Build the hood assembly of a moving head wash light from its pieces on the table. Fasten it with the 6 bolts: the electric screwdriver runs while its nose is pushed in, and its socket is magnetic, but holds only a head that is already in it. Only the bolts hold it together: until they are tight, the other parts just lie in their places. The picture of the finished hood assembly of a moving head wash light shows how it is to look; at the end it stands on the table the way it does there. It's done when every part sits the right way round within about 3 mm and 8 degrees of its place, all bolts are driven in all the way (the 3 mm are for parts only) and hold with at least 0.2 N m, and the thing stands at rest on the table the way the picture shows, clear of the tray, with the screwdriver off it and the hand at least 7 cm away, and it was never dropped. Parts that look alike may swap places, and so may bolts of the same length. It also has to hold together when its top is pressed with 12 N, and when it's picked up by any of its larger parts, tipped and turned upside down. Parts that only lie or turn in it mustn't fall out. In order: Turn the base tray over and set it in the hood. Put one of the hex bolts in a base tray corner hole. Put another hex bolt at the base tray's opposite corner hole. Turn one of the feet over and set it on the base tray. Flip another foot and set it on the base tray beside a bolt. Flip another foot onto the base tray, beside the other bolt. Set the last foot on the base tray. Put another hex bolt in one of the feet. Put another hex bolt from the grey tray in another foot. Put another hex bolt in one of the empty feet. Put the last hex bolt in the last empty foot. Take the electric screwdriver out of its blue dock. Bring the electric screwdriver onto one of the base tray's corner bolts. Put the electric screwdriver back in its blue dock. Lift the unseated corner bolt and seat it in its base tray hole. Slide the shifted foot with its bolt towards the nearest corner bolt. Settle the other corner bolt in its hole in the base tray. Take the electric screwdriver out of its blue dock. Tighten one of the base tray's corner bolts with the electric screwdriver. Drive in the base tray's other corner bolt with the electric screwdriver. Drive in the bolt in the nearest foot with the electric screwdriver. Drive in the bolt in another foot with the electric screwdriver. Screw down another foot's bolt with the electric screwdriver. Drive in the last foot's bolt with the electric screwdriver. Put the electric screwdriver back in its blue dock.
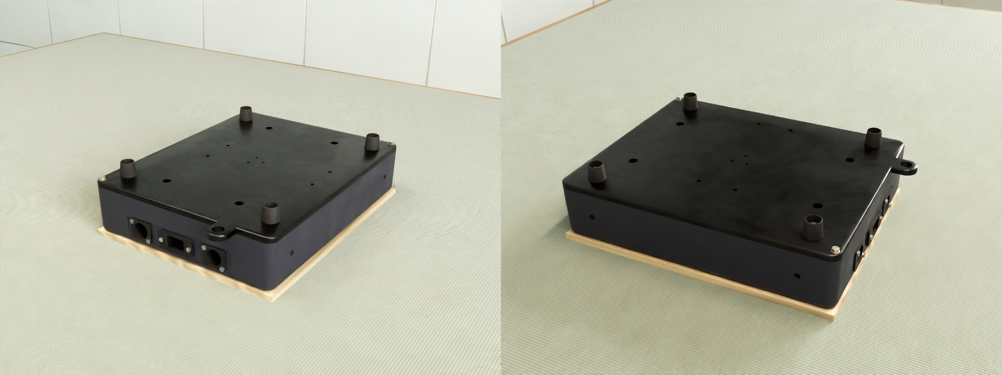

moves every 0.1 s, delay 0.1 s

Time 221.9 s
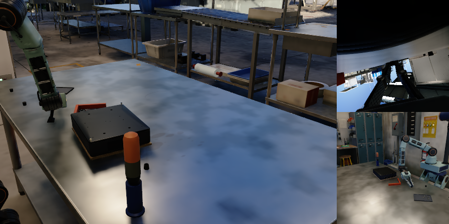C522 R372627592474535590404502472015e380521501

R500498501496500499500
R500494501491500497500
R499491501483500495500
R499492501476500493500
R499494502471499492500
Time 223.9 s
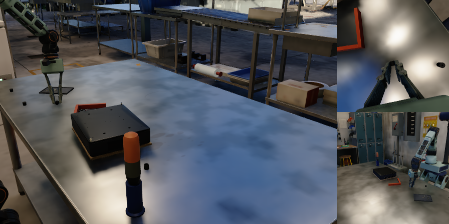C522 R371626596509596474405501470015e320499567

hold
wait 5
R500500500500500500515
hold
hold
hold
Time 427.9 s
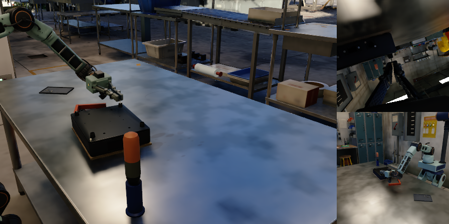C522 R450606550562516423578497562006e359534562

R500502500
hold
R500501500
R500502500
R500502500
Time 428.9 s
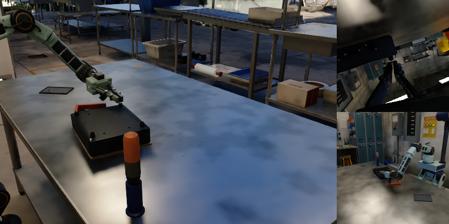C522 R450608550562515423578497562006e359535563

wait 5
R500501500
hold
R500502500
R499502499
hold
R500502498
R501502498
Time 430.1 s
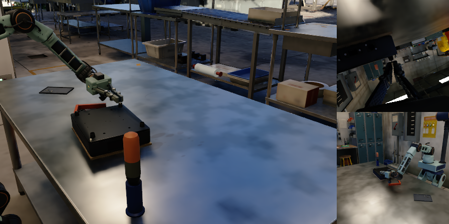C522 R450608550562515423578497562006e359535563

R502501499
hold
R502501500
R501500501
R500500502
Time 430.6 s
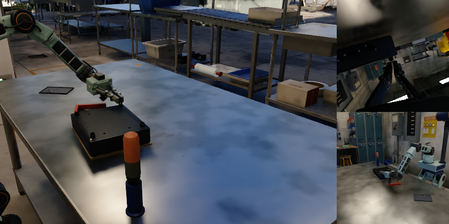C522 R450608550562516423578497562006e360535562

R499500502
R498500502
hold
R498500500
hold
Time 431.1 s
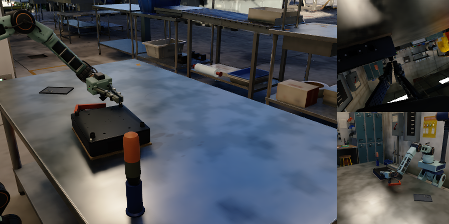C522 R450608550562516423578497562006e359536563

R499500499
R499500498
R500500498
R501500498
R502500498
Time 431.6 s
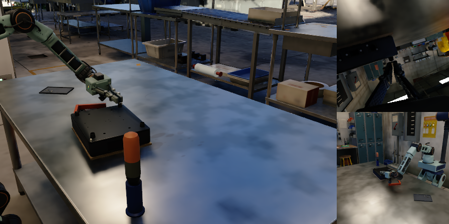C522 R450608550562516423578497562006e359535563

R502500499
R502500500
R501500501
R499501501
hold
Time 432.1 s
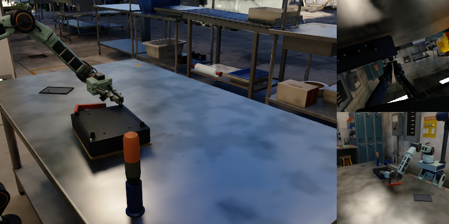C522 R451608550562516423578497562006e359535562

hold
hold
hold
hold
hold
R500500501500500500505
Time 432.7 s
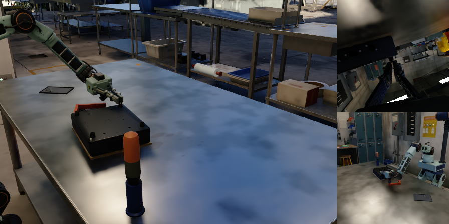C522 R450608550562516423578497562006e359536563

hold
R500500500500500500514
hold
R500500500500500500494
hold
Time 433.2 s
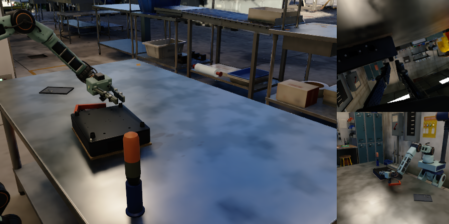C522 R450608550562516423578497562020e359536563

hold
hold
hold
hold
R500499500
R500498500500500500505
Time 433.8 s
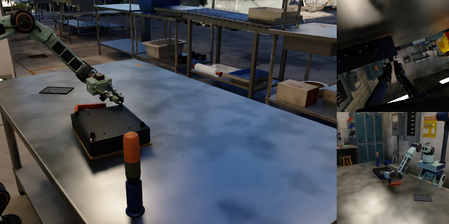C522 R450608550562516423578497562010e359536563

R500496500
R499494501
R497492502500500500513
R494490504
R493489506
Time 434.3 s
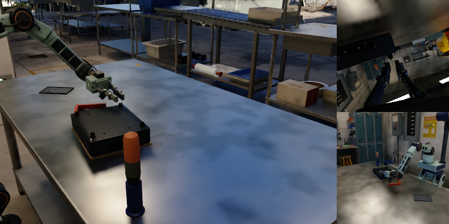C522 R450606550562516423578497562025e358533562

R492490507
R492492507
R494493505
R496495503
hold
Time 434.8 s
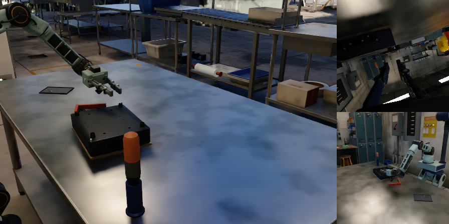C522 R446601554562516423578497562028e356529563

hold
hold
hold
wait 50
R497500503501499501500
R492500508502498502500
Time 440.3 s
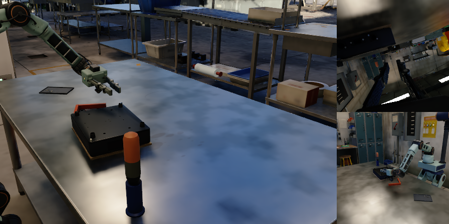C522 R445600554562516423578497562027e355529563

R485499515504496504500
R478500521507494506500
R471501527509492508500
R465502532510490510500
R463502534510490511500
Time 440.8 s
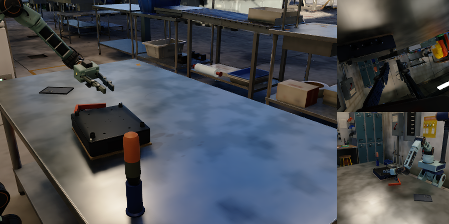C522 R435601563567529431572497569028e349518562

R463503533510490512500e487471488
R463505534510490513500
R463505533509490513500
R463505533509490513500
R463504534508490514500
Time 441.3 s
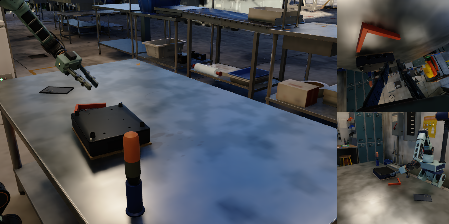C522 R415602581569555453558498582028e341503556

R463504535507490514500
R461506536507490514500
R462506534507490514500
R463506534506490515500
R464506533505490515500
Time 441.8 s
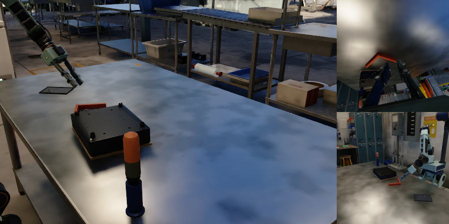C522 R394605600559576474541499591027e337495551

R463507532505490515500
R463508532505490515500
R464509533504490515500
R462509534503489515500
R462508533503490515500e514514505
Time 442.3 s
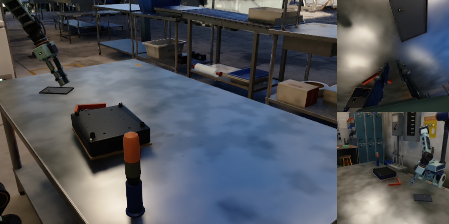C522 R373609618539592490522501597027e339496551

R461509533502490516500
R462511532501490516500
R464512531501490515500
R468513528501491513500
R475513522501493510500
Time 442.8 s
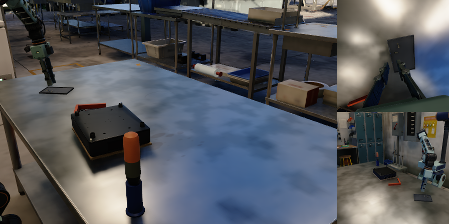C522 R354614634515599497505502600028e345507557

R482512514501495508500
R490510507501497505500
R496508503
R499505502
R501502501500500500500
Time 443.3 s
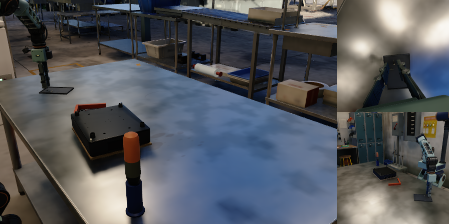C522 R343621642500600498494502600027e347515562

R501500500
hold
hold
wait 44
R500501500500500500485
R500503500
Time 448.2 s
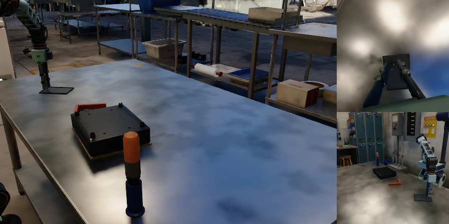C522 R344621643500600498494502600028e347516562

R500504501
R499505501
R499505501500501500500
R500505501
R500505501
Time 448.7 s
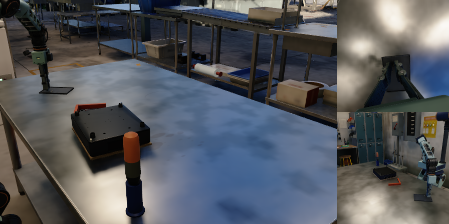C522 R344623643500600498495502600012e347517563

hold
R499502500
R500502500
R500503500
R500503500
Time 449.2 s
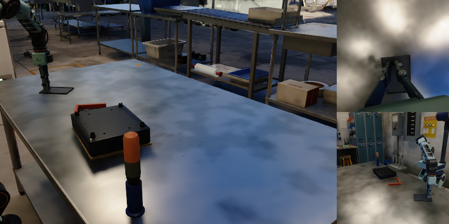C522 R344625643500600498495502600013e347518563

R500503500
R500503500
R500500500
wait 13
R500500500500500500494
R500500500500500500494
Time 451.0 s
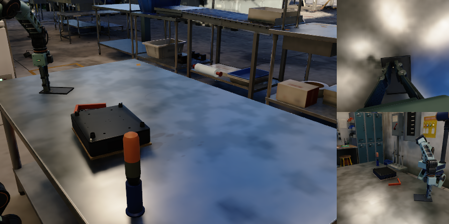C522 R344626643500600498495502600013e347518563

R500500500500500500491
hold
hold
hold
hold
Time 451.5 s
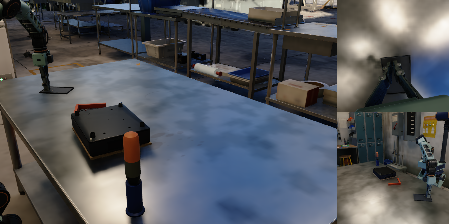C522 R344626643500600498495502600006e347518563

R500499500
R500497500
R501495502
R502494504
R502495508
R503498511
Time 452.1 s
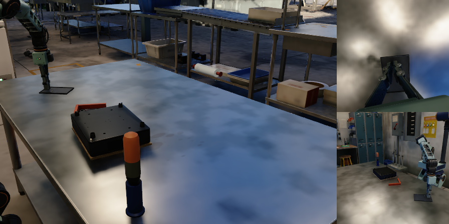C522 R344624644500600498495502600006e347518563

R504502510
R504505507
R502505504
R501505502
R500503500
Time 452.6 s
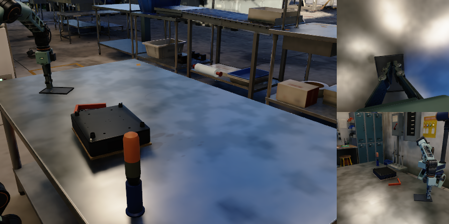C522 R346625648500600498495502600006e346523566

R500502500
hold
hold
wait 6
R500500500500500500505
hold
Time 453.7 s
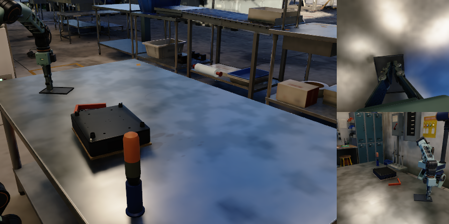C522 R346626649500600498495502600006e346523567

R500500500500500500514
hold
R500500500500500500494
hold
hold
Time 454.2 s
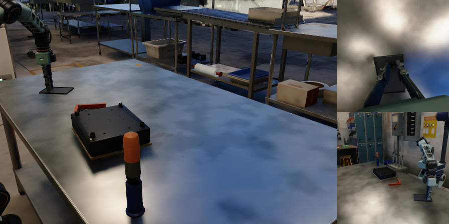C522 R346626649500600498495502600018e346523567

hold
R500500500500500500504
hold
hold
hold
hold
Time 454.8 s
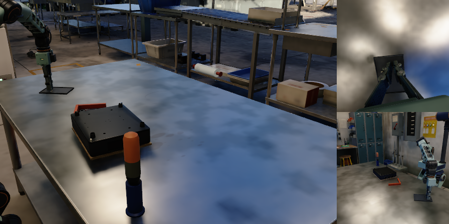C522 R346626649500600498495502600011e346523567

hold
hold
R502500500
R505500500
R507500500
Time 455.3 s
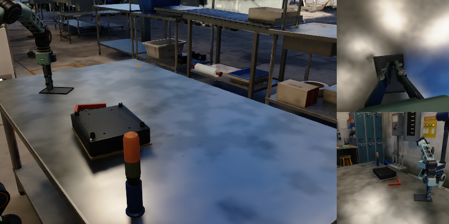C522 R346626649500600498495502600012e346523567

R508500500
R506500501
R504500501
hold
R501501500
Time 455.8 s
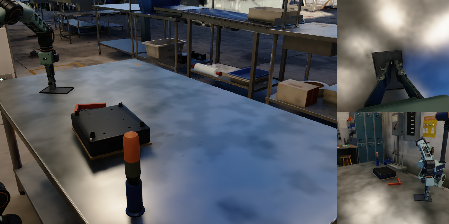C522 R349626649500600498495502600012e347524566

hold
hold
hold
R500500500
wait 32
R500500500500500500488
hold
hold
hold
hold
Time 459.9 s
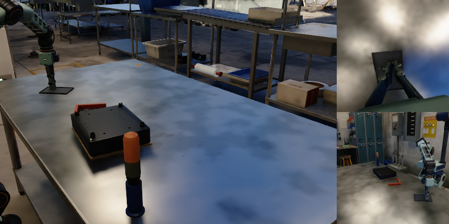C522 R349626649500600498495502600006e347524566

hold
hold
R500498500
R500495500
R501491498500502500500
